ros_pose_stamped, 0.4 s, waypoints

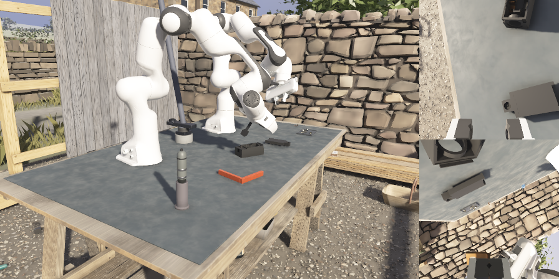R 456 -5 173, -23 83 -51, -89 3 45, 0. L 461 250 243, 21 -64 -74, -87 23 -43, 27. Camera 1057 -1378 490, -52 81 -27, 84 54 2
right_pose: {position: {x: 0.4556, y: -0.0048, z: 0.1727}, orientation: {x: -0.523, y: 0.694, z: 0.459, w: 0.183}}
right_gripper: {position: 0.0004}
left_pose: {position: {x: 0.4608, y: 0.2503, z: 0.2430}, orientation: {x: 0.518, y: -0.777, z: 0.344, w: 0.098}}
left_gripper: {position: 0.0267}

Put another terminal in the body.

right_pose: {position: {x: 0.4360, y: 0.0035, z: 0.1460}, orientation: {x: -0.736, y: 0.595, z: 0.287, w: 0.149}}
right_gripper: {position: 0.0024}
left_pose: {position: {x: 0.4517, y: 0.3445, z: 0.2257}, orientation: {x: 0.387, y: -0.881, z: 0.269, w: 0.040}}
left_gripper: {position: 0.0402}
